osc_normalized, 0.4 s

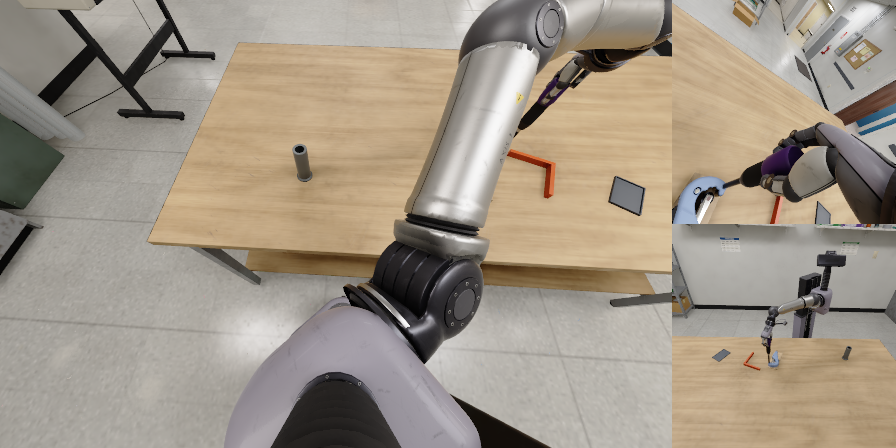R 161 -739 223, 6 2 -100, 22 -97 0, 26, tips 13 18 105, 21 55 105, 5 58 105, -8 36 47. Base. Head -40 64. Camera 97 -41 560, 34 -28 -90, -64 -77 0

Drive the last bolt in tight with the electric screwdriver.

[0.005, 0.001, -0.005, 0.000, 0.000, 0.000, 0.73, 0.000, 0.000, 0.000, 0.000, 0.000, 0.000, 0.000, 0.000, 0.000, 0.000, 0.000, 0.000, 0.000, 0.000, 0.000, 0.000, 0.000]
